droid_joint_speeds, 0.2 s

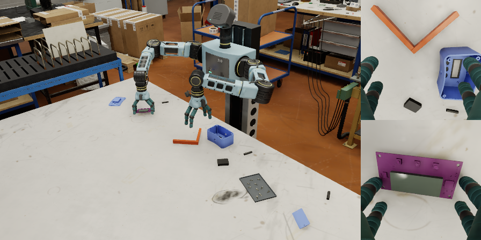R joints 101 49 -111 96 -85 71 88, 514 -222 23, 7 6 -100, -73 68 0, 95, tips 19 -56 131, 19 55 131, -19 55 131, -19 -55 131. L joints 89 55 -76 105 -87 103 -130, 465 235 140, 0 0 -100, -100 0 0, 105, tips 19 60 131, 19 -61 131, -19 -60 131, -19 60 131. Torso joints 559. Base. Camera 1310 1264 929, -50 -70 -51, -79 61 -6

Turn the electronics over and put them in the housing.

[0.00, 0.00, 0.00, 0.00, 0.00, 0.00, 0.00, 0.11, 0.000, 0.000, 0.000, 0.000, 0.000, 0.000, 0.000, 0.000, 0.000, 0.000, 0.000, 0.000, 0.00, 0.00, 0.00, 0.00, 0.00, 0.00, 0.00, 0.07, 0.000, 0.000, 0.000, 0.000, 0.000, 0.000, 0.000, 0.000, 0.000, 0.000, 0.000, 0.000, 0.000, 0.000, 0.000, 0.00]
